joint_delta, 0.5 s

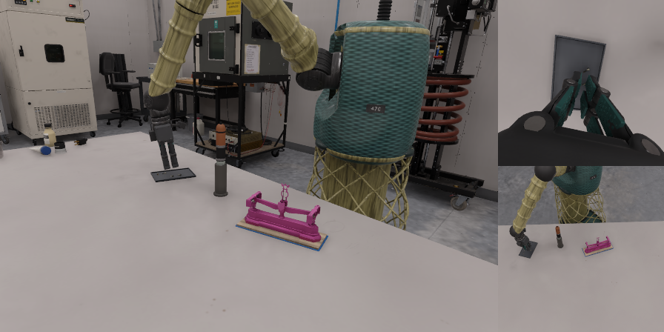R joints 133 25 -55 116 49 -38 136, 347 -696 54, -6 14 -99, 85 53 2, 11. Torso joints 604. Camera 1378 -160 429, -92 -22 -32, -24 97 3

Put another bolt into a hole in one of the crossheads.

R480524497487487502489500
